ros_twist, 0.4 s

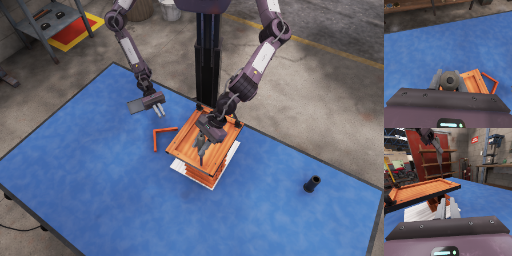R 508 -111 185, 75 66 -7, 66 -75 -1, 9. L 737 127 340, 46 -38 -80, -64 -77 0, 29. Base. Camera 1208 247 1186, -54 -16 -83, -23 97 -4

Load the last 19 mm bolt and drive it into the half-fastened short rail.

right_twist: {linear: {x: 0.000, y: 0.000, z: 0.000}, angular: {x: 0.00, y: 0.00, z: 0.00}}
right_gripper: {position: 0.009}
left_twist: {linear: {x: 0.000, y: 0.000, z: -0.010}, angular: {x: 0.00, y: 0.00, z: 0.00}}
left_gripper: {position: 0.000}
cmd_vel: {linear: {x: 0.000, y: 0.000}, angular: {z: 0.000}}
